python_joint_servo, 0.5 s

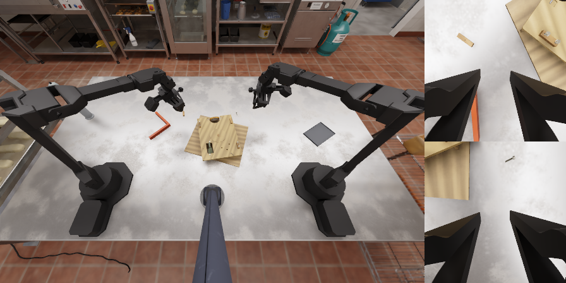R joints 35 13 91 1 68 -47, 420 -214 889, 9 8 -99, 99 -15 8, 30. L joints 42 13 92 1 64 -8, 396 164 889, 13 -14 -98, -76 -65 -1, 30. Head 0 60. Camera -93 0 1412, 50 0 -87, 0 -100 0
right.servo_j([0.612, 0.229, 1.595, 0.013, 1.194, -0.817])
right.gripper.move(0.030)
left.servo_j([0.731, 0.231, 1.601, 0.016, 1.123, -0.134])
left.gripper.move(0.030)
head.move(0.001, 1.046)

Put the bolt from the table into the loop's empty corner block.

right.servo_j([0.622, 0.300, 1.520, 0.011, 1.217, -1.155])
right.gripper.move(0.012)
left.servo_j([0.603, 0.089, 1.740, 0.011, 1.138, -0.107])
